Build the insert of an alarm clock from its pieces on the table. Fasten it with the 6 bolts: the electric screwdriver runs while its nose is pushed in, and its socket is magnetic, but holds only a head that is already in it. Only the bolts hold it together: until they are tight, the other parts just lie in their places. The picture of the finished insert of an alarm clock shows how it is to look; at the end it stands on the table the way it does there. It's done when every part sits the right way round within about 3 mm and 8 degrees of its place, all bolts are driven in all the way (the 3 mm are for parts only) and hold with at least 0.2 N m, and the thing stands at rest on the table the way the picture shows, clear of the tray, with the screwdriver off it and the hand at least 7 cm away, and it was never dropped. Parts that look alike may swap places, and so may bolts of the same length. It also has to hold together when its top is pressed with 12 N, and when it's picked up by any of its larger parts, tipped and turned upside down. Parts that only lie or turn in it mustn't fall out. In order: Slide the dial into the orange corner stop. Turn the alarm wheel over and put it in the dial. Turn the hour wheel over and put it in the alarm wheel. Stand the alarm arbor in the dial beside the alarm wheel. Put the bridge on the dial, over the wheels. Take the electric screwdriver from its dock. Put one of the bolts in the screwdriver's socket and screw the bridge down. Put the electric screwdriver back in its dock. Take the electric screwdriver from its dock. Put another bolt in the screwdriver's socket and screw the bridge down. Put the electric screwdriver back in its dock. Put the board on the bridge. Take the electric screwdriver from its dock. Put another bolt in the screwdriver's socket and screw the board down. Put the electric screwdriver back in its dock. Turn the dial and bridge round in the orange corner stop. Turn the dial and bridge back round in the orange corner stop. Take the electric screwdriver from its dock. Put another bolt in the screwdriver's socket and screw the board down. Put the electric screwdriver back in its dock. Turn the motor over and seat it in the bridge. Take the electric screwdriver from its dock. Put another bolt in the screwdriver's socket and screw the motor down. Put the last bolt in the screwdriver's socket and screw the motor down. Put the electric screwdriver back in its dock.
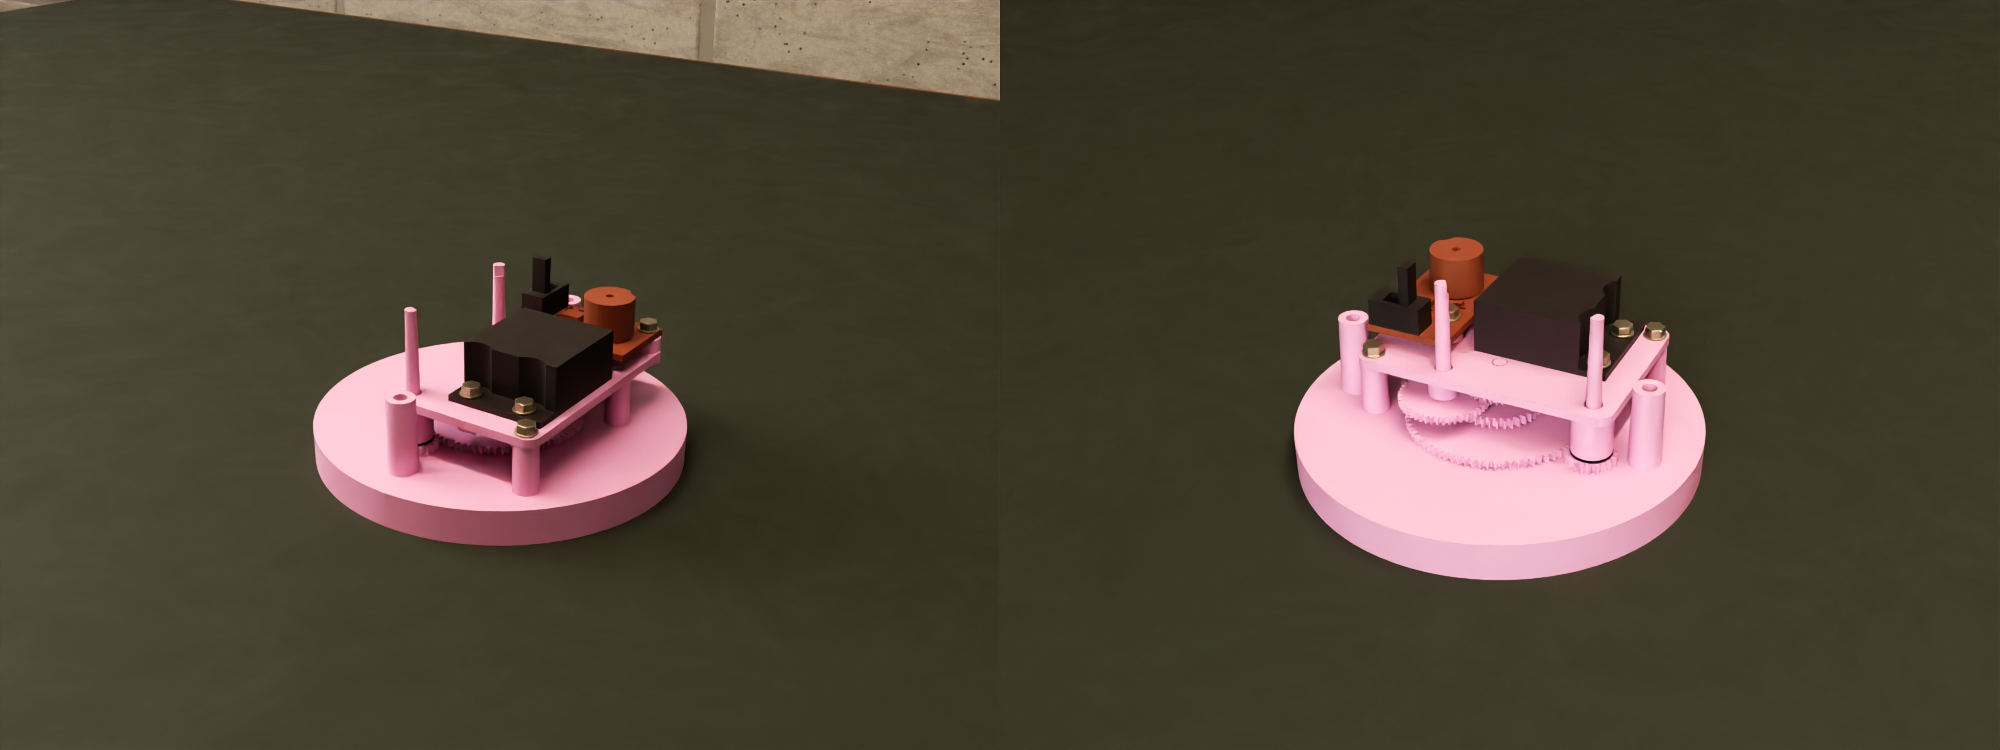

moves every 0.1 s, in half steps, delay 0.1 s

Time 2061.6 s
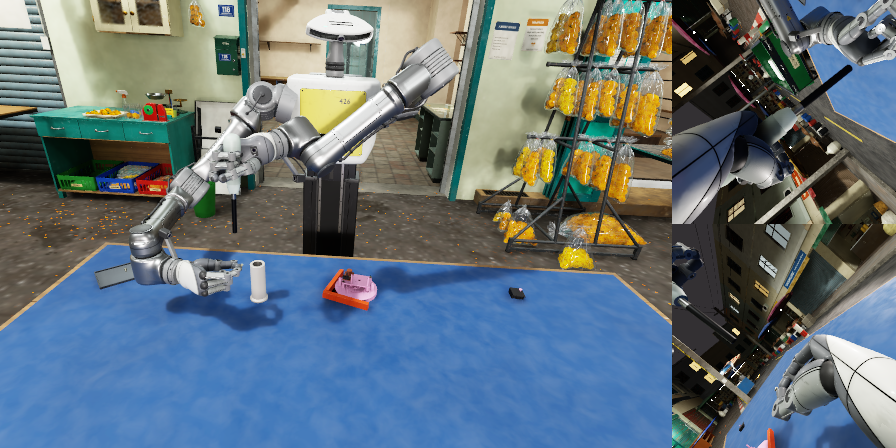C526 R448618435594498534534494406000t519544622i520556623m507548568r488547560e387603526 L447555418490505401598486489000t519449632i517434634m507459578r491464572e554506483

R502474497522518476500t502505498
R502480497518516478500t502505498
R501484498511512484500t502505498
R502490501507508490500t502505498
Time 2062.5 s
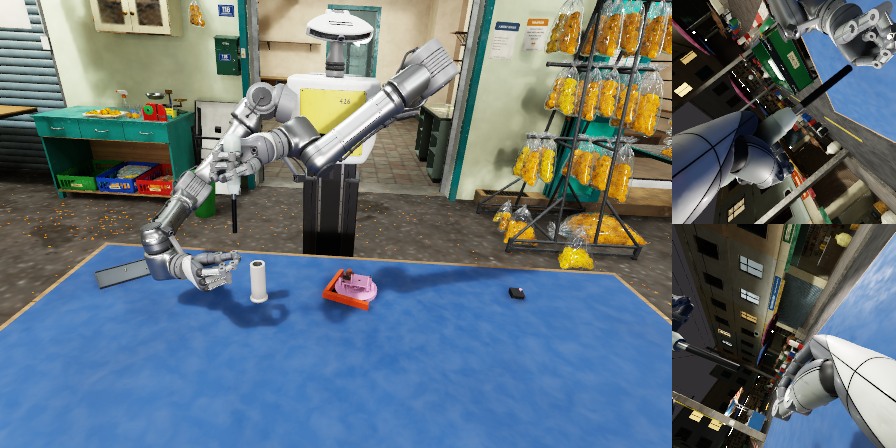C526 R448612433595475519520504402000t519544622i520556623m507548568r488547560e386609535 L447555418490505401598486490000t519449632i517434634m507459578r491464572e554506483

Rt502505498
Rt502505498
Rt502505498
Rt502505498
Rt502505498
Rt502505498
Rt502505498
Rt502505498
Rt502505498
Rt502505498
Rt502505498
Rt502505498
Rt502505498
Rt502505498
Rt502505498
Rt502505498
Rt502505498
Rt502505498
Rt502505497
Rt502505497
Rt502505498
Rt502505498
Rt502505498
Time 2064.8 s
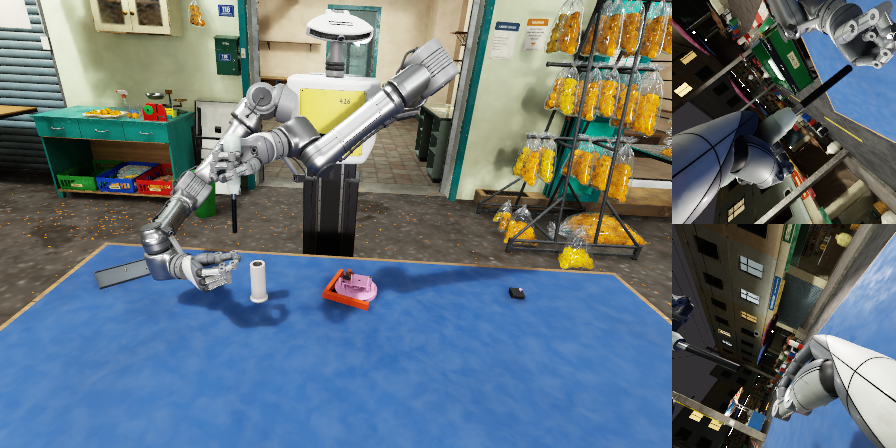C526 R448612433595475519520504402000t519544622i520556623m507548568r488547560e386609535 L447555418490505401598486490000t519449632i517434634m507459578r491464572e554506483

Rt502505498
Rt502505498
Rt502505498
Rt502505498
Rt502505498
R503498502500498500500t502505498
R503498500500484503500t502505498 L500504503503502500500
R501498498500470503500t502505498 L500516503504506498500
R502496497499464504500t502505498 L497530500505514496500
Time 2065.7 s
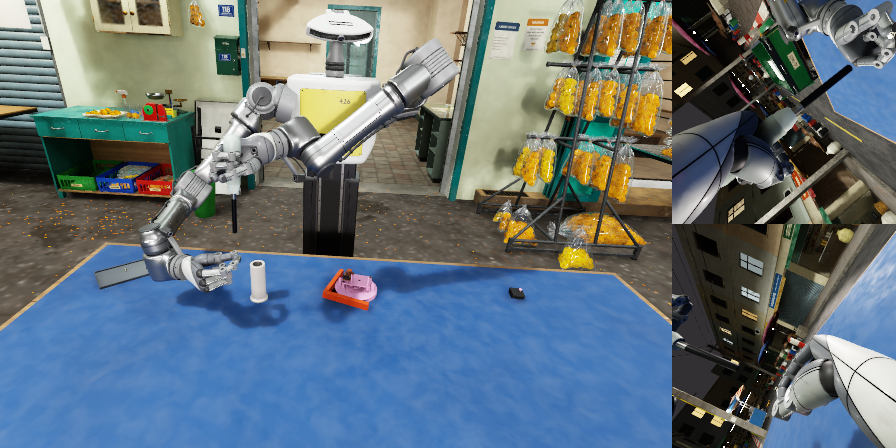C526 R448612434594476523525505403000t519544622i520556623m507548568r488547560e386607533 L447556418490506401598485489000t519449632i517434634m507459578r491464572e554507483

R504496498499466504500t502505498 L496540499505518496500
R503496500499478502500t502505498 L498542499505516496500
R502496504499490502500t502505498 L499540502502512497500
Rt502505498 L499528502e503538492
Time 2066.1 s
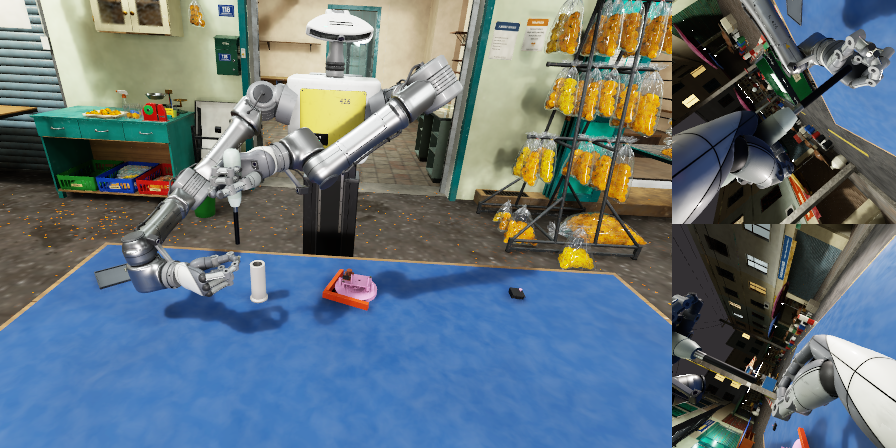C526 R448612433587477543545505411000t519544622i520556623m507548568r488547560e392601520 L445564418480509403596483478000t519449632i517434634m507459578r491464572e557516480

Rt502505498 L498516503502504501500
Rt502505498 L500506503
R503496502t502505498 L503502502
Rt502505498
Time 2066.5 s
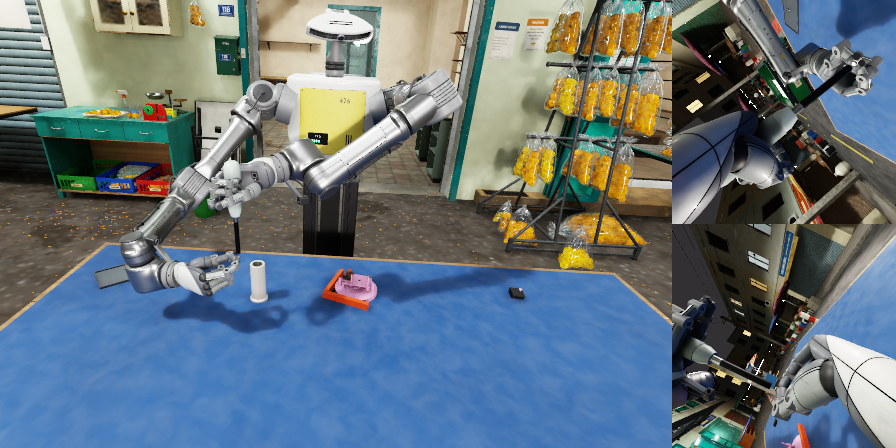C526 R447612434587477544546505412000t519544622i520556623m507548568r488547560e392600519 L444569418476509403595483475000t519449632i517434634m507459578r491464572e558521479

Rt502505498 L502498504
Rt502505498
Rt502505498
Rt502505498
Rt502505498
Rt502505498
Rt502505498
Rt502505498
Rt502505498
Rt502505498
Rt502505498
Rt502505498
Rt503505498
Rt503505498i500497499
Rt503505498
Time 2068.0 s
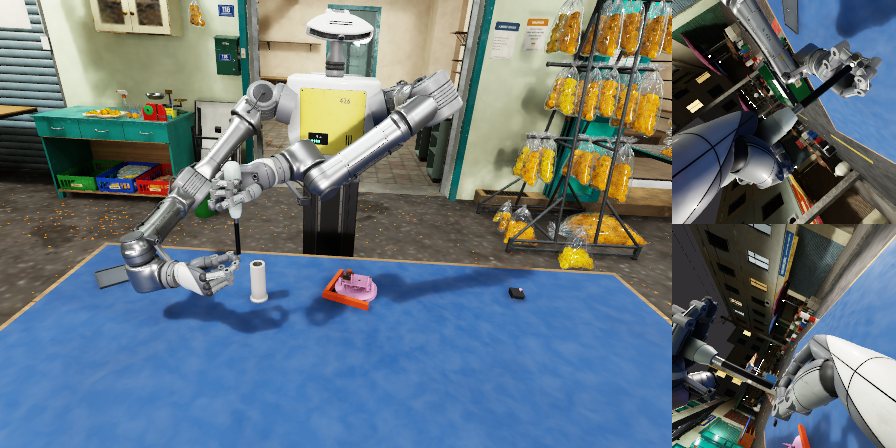C526 R447612433587478544546505412000t519544622i520556623m507548568r488547560e392600519 L445570418476509403595483475000t519449632i517434634m507459578r491464572e558522479

Rt503505497
Rt503505497
Rt503505497
Rt503505498
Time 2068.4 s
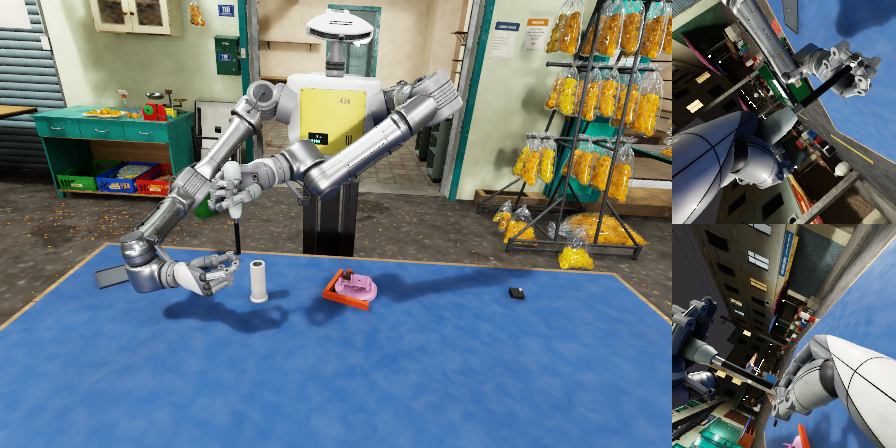C526 R447612433587478544546505412000t519544622i520556623m507548568r488547560e392600519 L445570418476509403595483475000t519449632i517434634m507459578r491464572e558522479

Rt503505498
Rt503505498
Rt503505497
Rt503505497
Rt503505497
Rt503505498
Rt503506498
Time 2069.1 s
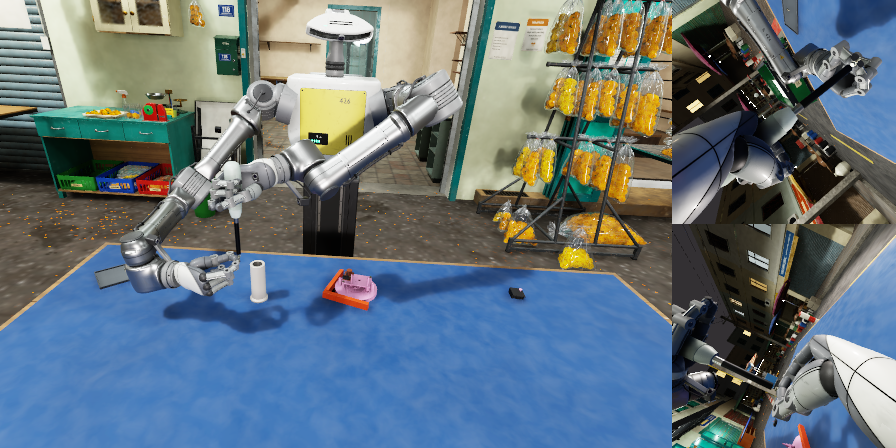C526 R447612433587478544546505412000t519544622i520556623m507548568r488547560e392600519 L445570418476509403595483475000t519449632i517434634m507459578r491464572e558522479

Rt503506498
Rt503506497
Rt503505497
Rt503505497
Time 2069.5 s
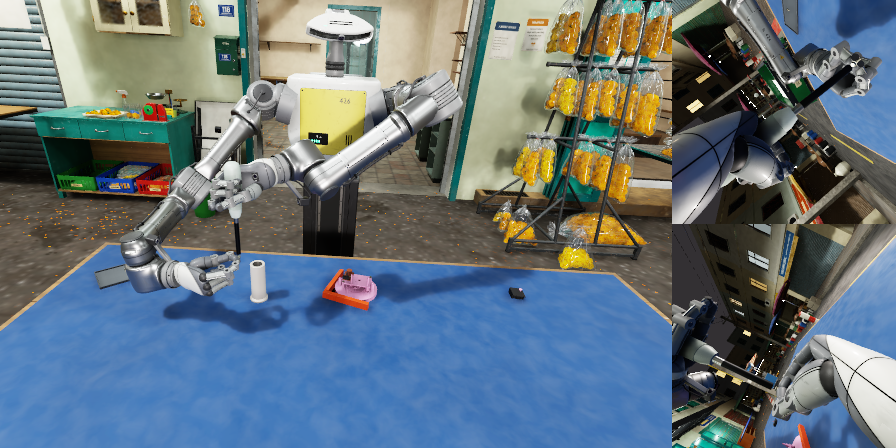C526 R447612433587478544546505412000t519544622i520556623m507548568r488547560e392600519 L445570418476509403595483475000t519449632i517434634m507459578r491464572e558522479

Rt503505497
Rt503505498
Rt503505498
Rt503505498
Rt503506497
Rt503505497
R503494502t503505497
Rt503505497
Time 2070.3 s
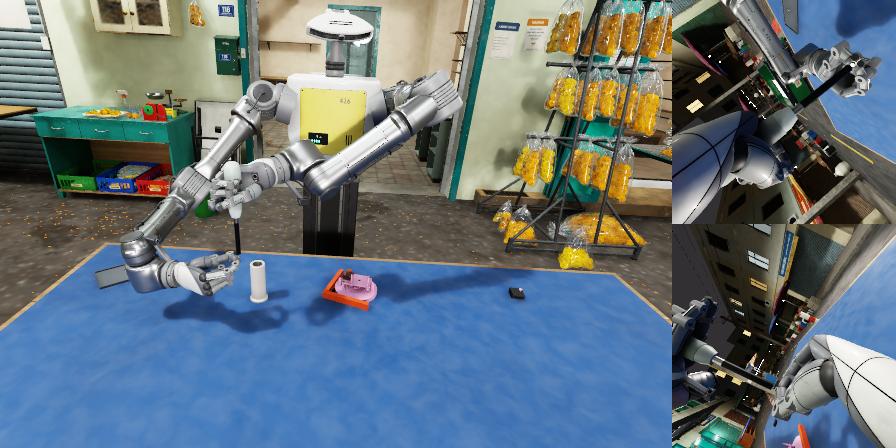C526 R447612433587478544546505412000t519544622i520556623m507548568r488547560e392600519 L445570418476509403595483475000t519449632i517434634m507459578r491464572e558522479

R502492501t503505498
Rt503506498
Rt503506498
Rt503506497
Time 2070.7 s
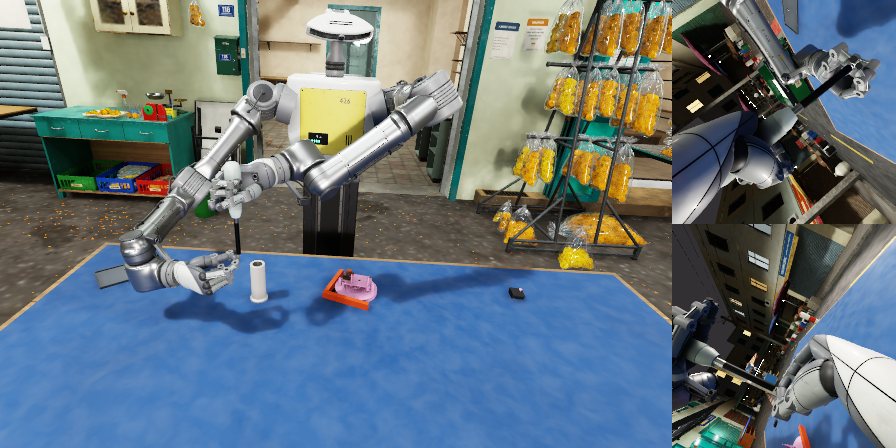C526 R447611433587478544546505412000t519544622i520556623m507548568r488547560e392600519 L445570418476509403595483475000t519449632i517434634m507459578r491464572e558522479

Rt503505497
Rt503505497
Rt503505497
Rt503505497
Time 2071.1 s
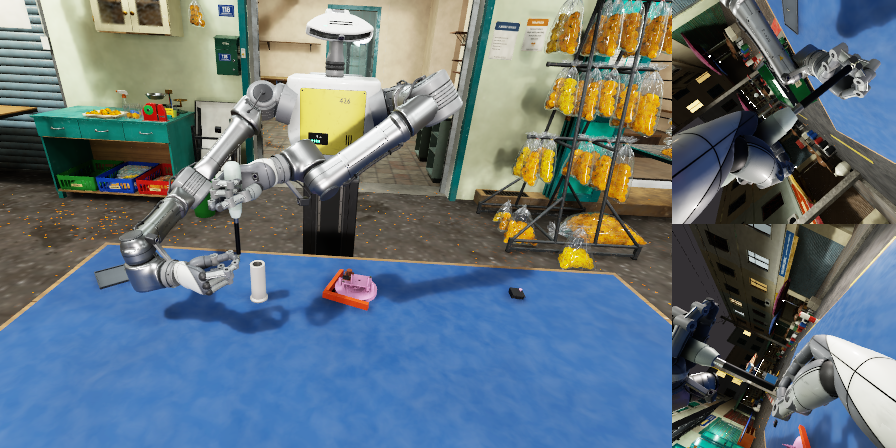C526 R447611433587478544546505412000t519544622i520556623m507548568r488547560e392600519 L445570418476509403595483475000t519449632i517434634m507459578r491464572e558522479

Rt503505498
Rt503506498
Rt503506498
Rt503506497
Rt503505497
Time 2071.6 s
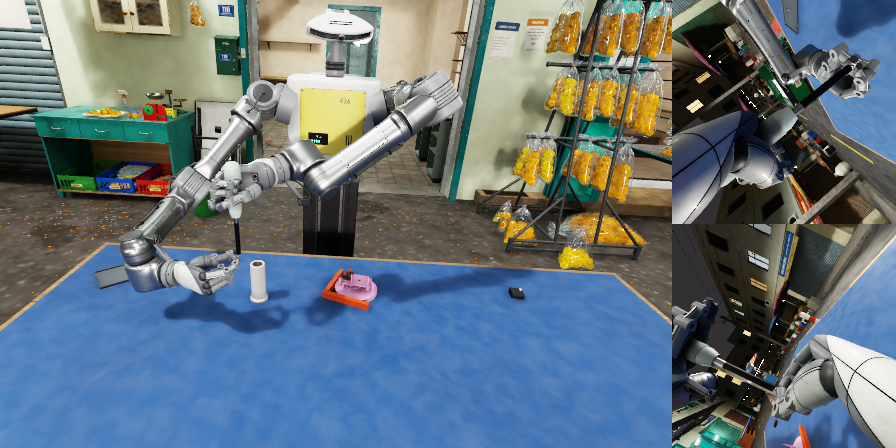C526 R447611433587478544546505412000t519545622i520556623m507548568r488547560e392600519 L445570418476509403595483475000t519449632i517434634m507459578r491464572e558522479

Rt503505497
Rt503505497
Rt503505497
Rt503505498
Rt503506498
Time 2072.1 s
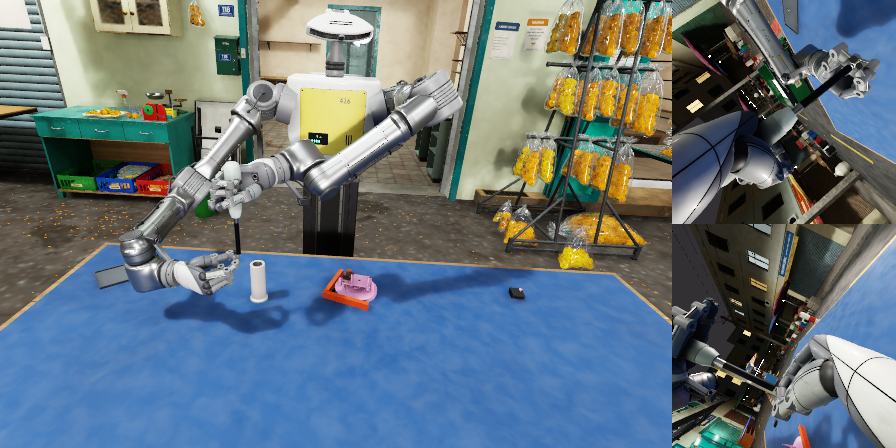C526 R447611433587478544546505412000t519544622i520556623m507548568r488547560e392600519 L445570418476509403595483475000t519449632i517434634m507459578r491464572e558522479

Rt503506498
Rt503505497
Rt503505497
Rt503505497
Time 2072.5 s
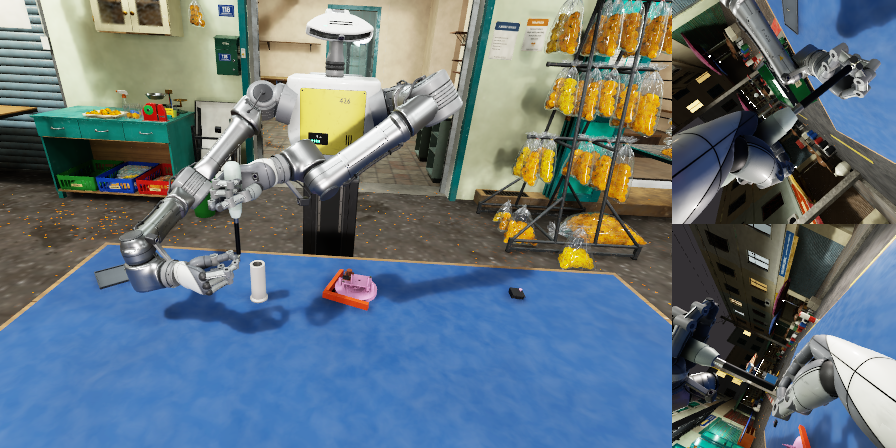C526 R447611433587478544546505412000t519545622i520556623m507548568r488547560e392600519 L445570418476509403595483475000t519449632i517434634m507459578r491464572e558522479

Rt503505497
Rt503505497
Rt503505498
Rt503506498
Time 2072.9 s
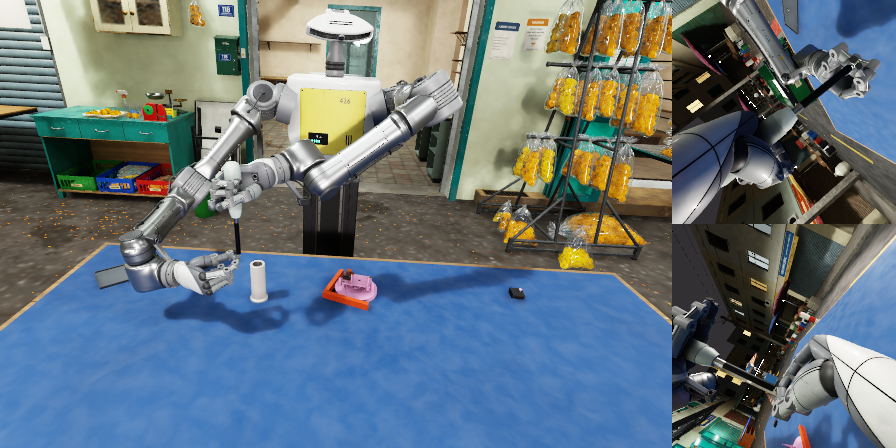C526 R447611433587478544546505412000t519544622i520556623m507548568r488547560e392600519 L445570418476509403595483475000t519449632i517434634m507459578r491464572e558522479

Rt503506498
Rt503506497
Rt503505497
Rt503505497
